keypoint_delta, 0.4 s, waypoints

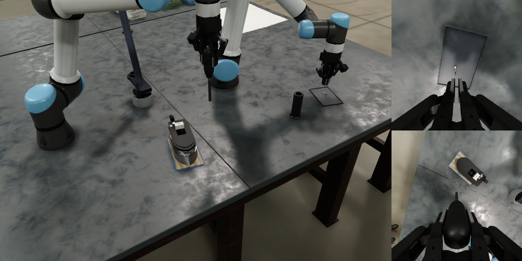R 18 497 1012, -1 100 0, -81 -1 58, 35. L 557 792 1337, -1 100 0, -93 -1 -37, 6. Camera 865, -3 62 78, 100 5 0

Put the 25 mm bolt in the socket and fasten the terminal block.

R500499500471500520529500479 L502524501497500498506499501
